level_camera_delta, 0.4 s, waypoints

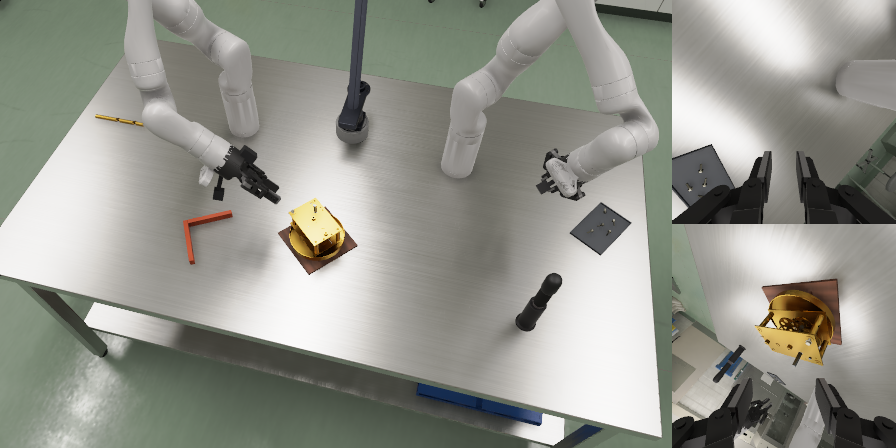R -169 1056 804, 75 63 -21, -16 48 86, 60. L 518 1054 825, -8 91 40, -48 -39 79, 24. Camera 1235, -1 83 56, 100 1 0

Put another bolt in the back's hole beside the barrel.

R500500500 L639558510476455478500
